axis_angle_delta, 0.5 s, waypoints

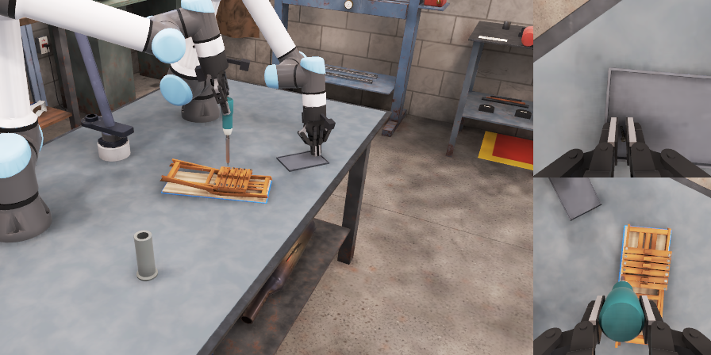R 400 47 247, 22 12 -97, 43 -90 -2, 34. L 583 323 30, 17 -12 -98, -55 -83 0, 8. Camera 1077 -1069 772, -38 78 -51, 89 45 3

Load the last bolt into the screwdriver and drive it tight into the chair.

right position: 0.0 0.0 0.1; gripper: 0.0
left position: 0.0 0.0 -0.2; gripper: 0.3
